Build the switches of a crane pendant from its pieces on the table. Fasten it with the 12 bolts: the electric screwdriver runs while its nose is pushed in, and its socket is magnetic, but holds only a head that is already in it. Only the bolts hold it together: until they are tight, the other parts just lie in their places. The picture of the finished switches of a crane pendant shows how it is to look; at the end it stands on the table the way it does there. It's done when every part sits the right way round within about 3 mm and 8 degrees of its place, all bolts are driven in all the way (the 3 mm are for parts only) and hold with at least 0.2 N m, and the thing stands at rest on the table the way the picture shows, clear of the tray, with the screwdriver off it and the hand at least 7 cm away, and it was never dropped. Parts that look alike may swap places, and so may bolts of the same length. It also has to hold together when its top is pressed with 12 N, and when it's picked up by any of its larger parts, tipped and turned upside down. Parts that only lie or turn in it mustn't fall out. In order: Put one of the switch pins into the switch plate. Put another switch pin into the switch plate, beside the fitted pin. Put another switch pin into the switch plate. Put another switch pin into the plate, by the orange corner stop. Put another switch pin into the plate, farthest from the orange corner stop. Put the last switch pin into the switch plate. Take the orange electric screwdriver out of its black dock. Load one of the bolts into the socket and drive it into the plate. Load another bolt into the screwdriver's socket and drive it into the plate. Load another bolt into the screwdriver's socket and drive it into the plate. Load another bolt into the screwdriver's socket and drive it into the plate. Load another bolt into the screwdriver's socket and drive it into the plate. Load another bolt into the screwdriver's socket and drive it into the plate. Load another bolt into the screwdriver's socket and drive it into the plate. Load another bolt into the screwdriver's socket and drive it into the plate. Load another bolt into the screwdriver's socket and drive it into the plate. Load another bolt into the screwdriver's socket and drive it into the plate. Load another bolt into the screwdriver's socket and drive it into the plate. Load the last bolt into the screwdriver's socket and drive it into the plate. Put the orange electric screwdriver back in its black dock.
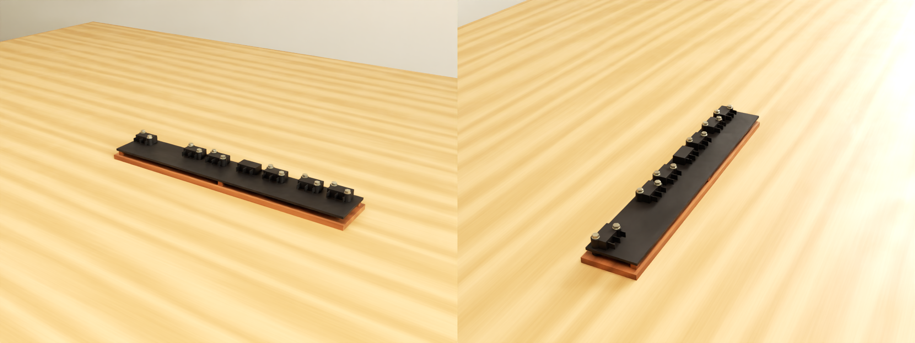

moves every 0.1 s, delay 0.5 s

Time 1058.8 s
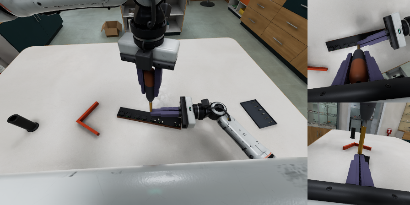C556 R497610311401511504504500600002e599599242 L497576311500600500594500466032e424512297

L500500500500524500500
L500500499500512500500
hold
hold
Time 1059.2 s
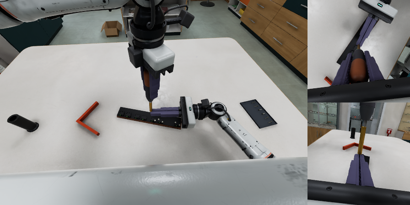C556 R497610311401510504504500600001e599599242 L497576311500600500545500411032e424515298

L500500500
hold
hold
hold
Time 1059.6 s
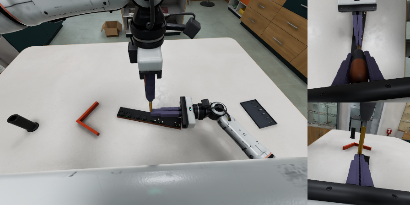C556 R497610311401511504504500600001e599599242 L497576311500600500506500400032e424517298

hold
hold
hold
hold
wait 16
